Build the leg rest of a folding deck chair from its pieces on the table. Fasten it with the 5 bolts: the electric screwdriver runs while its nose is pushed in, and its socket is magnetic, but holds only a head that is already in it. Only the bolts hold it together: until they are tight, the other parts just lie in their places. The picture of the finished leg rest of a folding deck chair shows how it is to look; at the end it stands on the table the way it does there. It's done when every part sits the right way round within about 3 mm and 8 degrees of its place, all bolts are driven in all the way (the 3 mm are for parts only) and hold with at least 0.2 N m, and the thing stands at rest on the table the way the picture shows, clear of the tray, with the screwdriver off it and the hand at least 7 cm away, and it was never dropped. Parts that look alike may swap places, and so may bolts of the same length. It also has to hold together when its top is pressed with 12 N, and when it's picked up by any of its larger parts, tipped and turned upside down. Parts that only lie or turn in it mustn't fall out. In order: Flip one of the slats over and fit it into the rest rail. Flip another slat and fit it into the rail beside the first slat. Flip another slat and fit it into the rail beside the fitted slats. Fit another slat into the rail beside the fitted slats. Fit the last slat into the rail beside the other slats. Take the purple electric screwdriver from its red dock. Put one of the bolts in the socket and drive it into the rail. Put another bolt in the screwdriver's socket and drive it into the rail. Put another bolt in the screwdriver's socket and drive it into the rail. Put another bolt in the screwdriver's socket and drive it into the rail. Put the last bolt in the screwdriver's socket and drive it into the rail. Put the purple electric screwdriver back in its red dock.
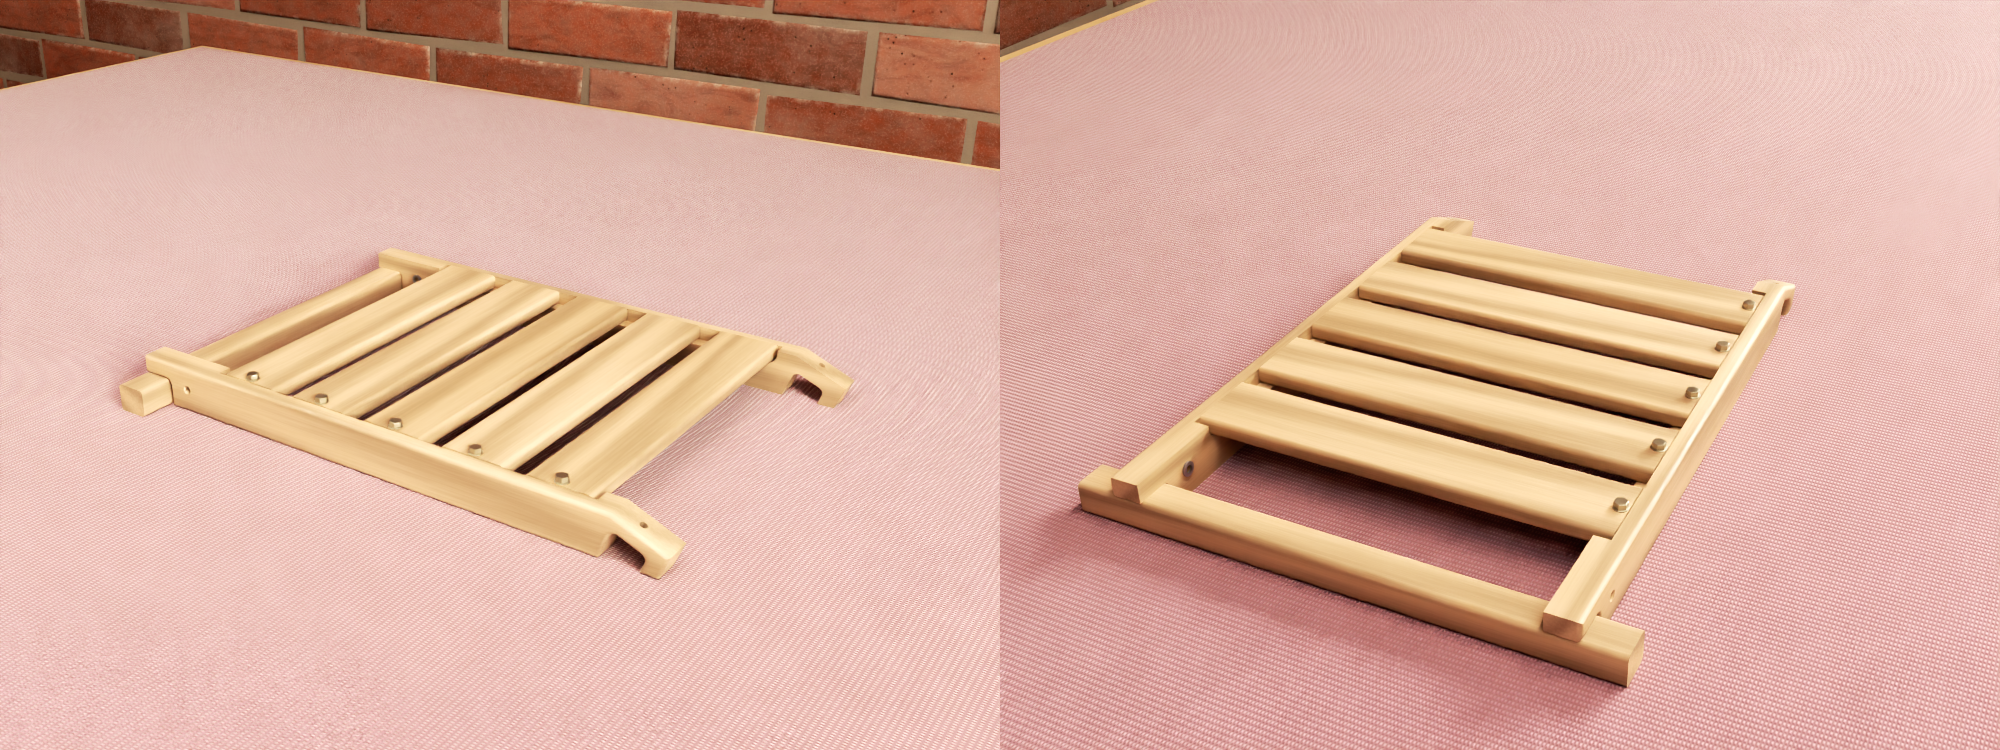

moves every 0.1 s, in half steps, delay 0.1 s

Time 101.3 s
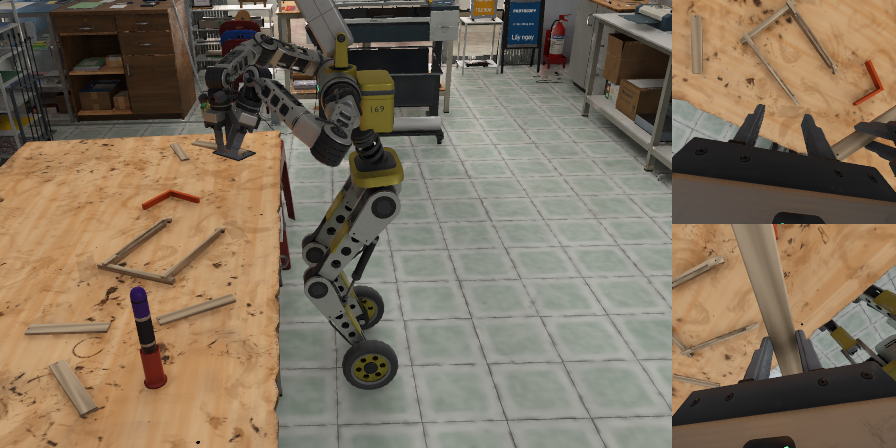C528 R414670689500600500547500588033e437610760 L426656648460590486466499594052e493639614

B500500582
R499500504e504490501 L496500503 B500500579
R497500504 L493500505500502498500e490500499 B500500577
R495498507500502500500 L491500505 B500500574
R493500507 L491500505500502500500 B500500571
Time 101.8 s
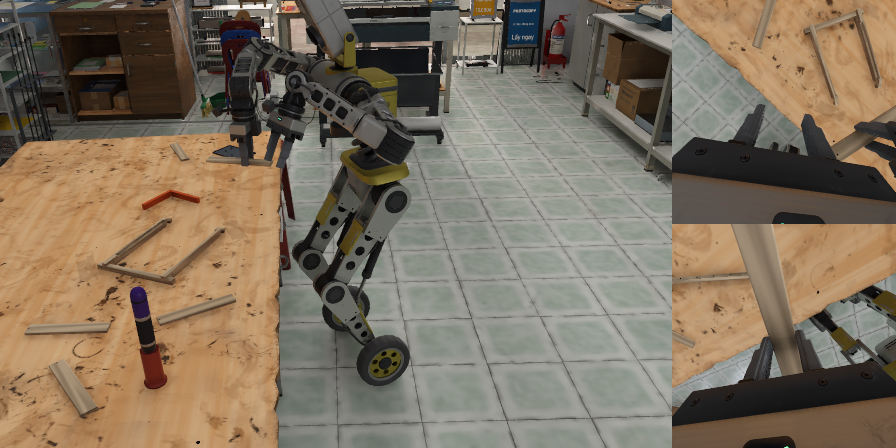C528 R434670663500600500519500598033e435609737 L458656627466591475440500580052e532639615

R491502507500504500500e501494508 L489502506500504500500 B500500567
R489498508 L486500504e483506496 B500500562
R487498510500504500500 L484500504500504500500 B500500557
R485500510500504500500 L481498507500504500500 B500500552
R485502510500504500500 L479502507500504500500 B500500546
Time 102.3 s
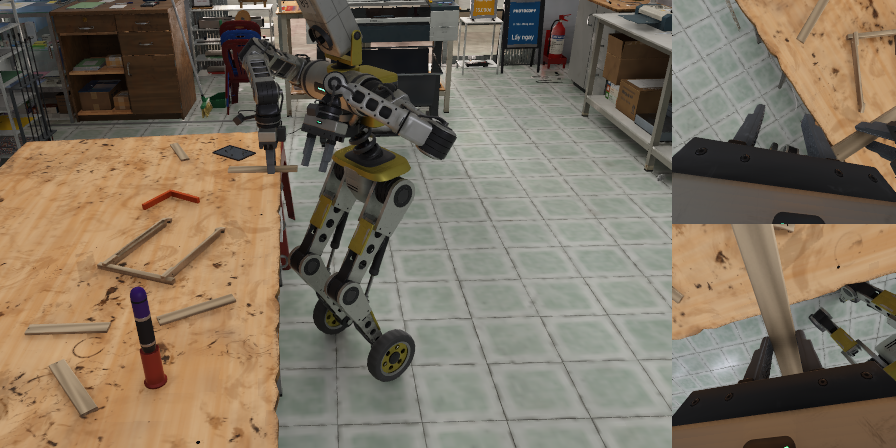C528 R453670650500600500498500600033e437606721 L484656619472591469425500566052e560640622

R483498510500506500500 L478500505500504500500 B500500540
R481498511500506500500 L476500505500506500500 B500500534
R481500511500506500500 L474500503500506500500 B500500527
R479500511500506500500 L474500503500506500500 B500500520
R479500511500506500500 L472500504500506500500 B500500514
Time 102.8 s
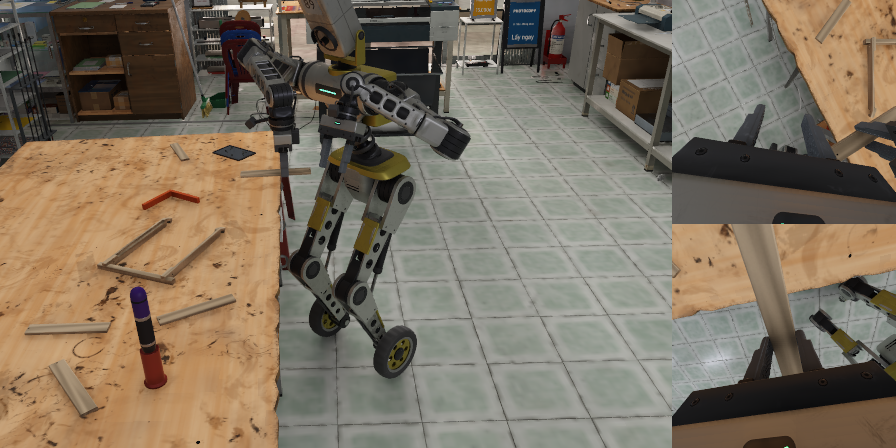C528 R461670645500600500490500600033e437605713 L494656617474591467420499560052e570642627

R479500511500506500500 L472500504500506500500 B500500507
R479500511500506500500 L474500503500506500500
R481500509 L478500505500506500500
R489500508500504500500 L484500504
hold
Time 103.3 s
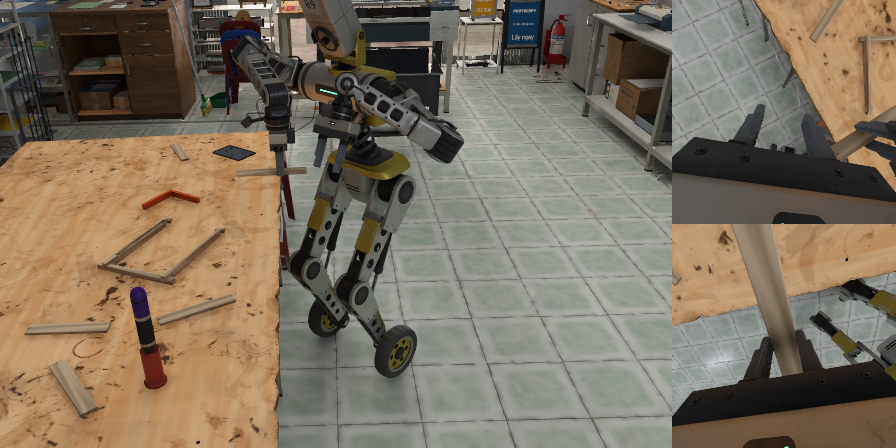C528 R457670647500600500493500600033e434603713 L489656618473591468422499563052e566644626

R498498500 L498500500
hold
R500500500
L498500500
hold
hold
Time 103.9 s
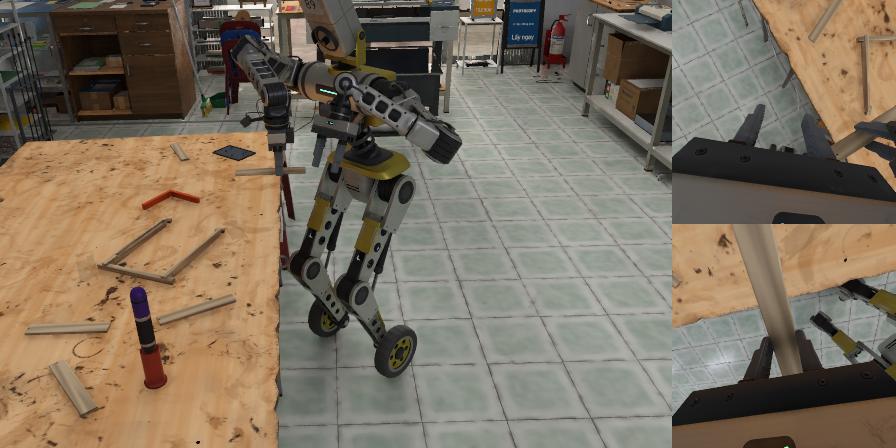C528 R457670647500600500494500600033e433603714 L489656618473591468422499563052e564644626

hold
R500500500
R494504501500502500500
R484508502
R469518506500506500500
R455526508500510500500
R437536510500512500500
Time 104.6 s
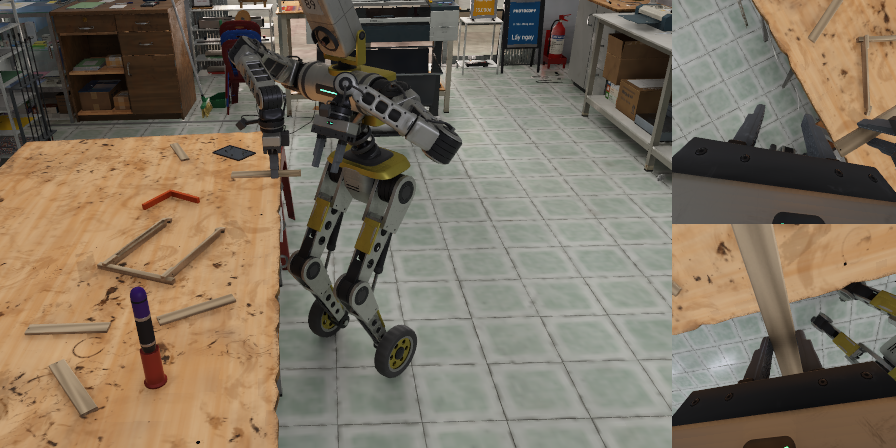C528 R452673648500600500498500600033e431604715 L489656618473591468422499563052e564644626

R423546514500514500500
R413552515500516500500
R407552514500518500500
R407552514500518500500
R405550515500518500500
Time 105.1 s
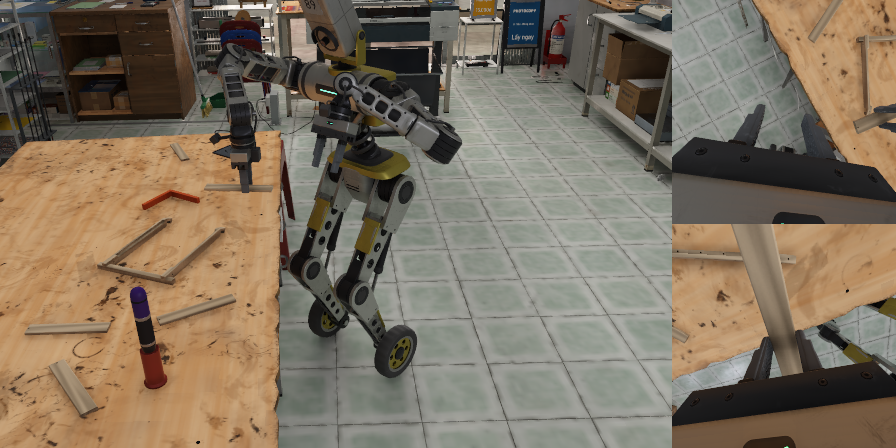C528 R430686652500600500512500599033e419610719 L489656618473591468422499563052e564644626

R407550514500518500500e470528516
R409552514498518500500
R411552514498516502500e468548514
R413552515500516502500
R423552514500514500500
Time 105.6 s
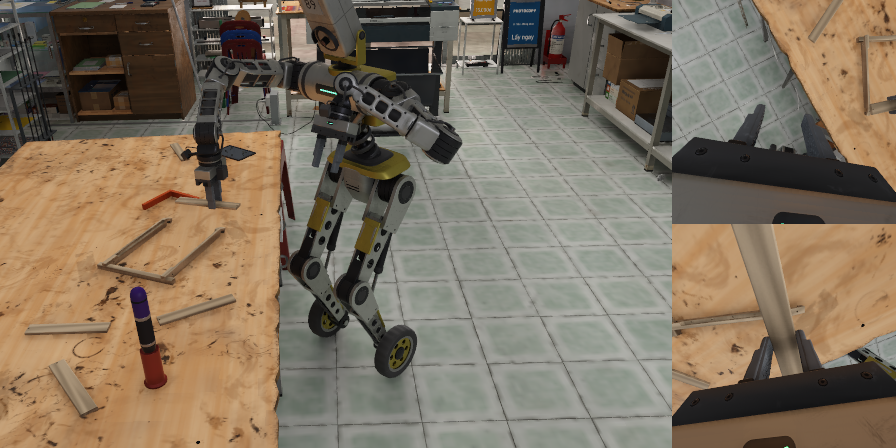C528 R405700656500600500528500596033e410620723 L489656618473591468422499563052e564644626

R437548510500512500500
R455544508500510500500
R471536506
R484526504500502502500
R494518503
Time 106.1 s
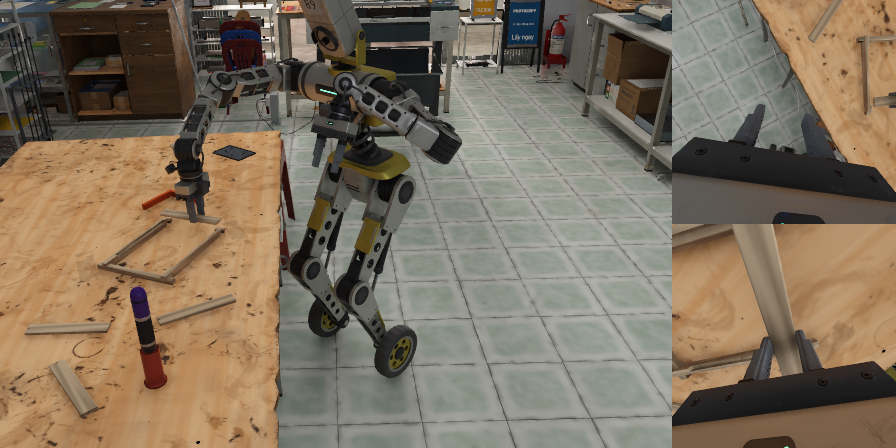C528 R392711658500600500537500593033e407631724 L489656618473591468422499563052e564644626

hold
R500502500
hold
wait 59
R496504501
R490506501501500504500
